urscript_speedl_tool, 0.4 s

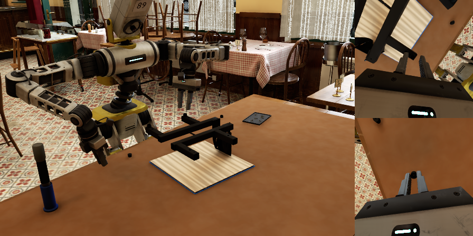R -306 610 1140, 20 96 19, 71 0 -70, 16. L 7 485 1366, -14 98 -14, -85 -4 53, 30. Base. Camera 690, -2 37 93, 100 4 0

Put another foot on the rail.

speedl(in_tool([0.215, 0.058, -0.095, 0.00, 1.04, 0.01]), a=5) # right
rq_move(255) # right
speedl(in_tool([0.032, -0.001, -0.057, -0.20, 0.96, 0.12]), a=5) # left
rq_move(190) # left
set_base([0.000, 0.000, 0.000])
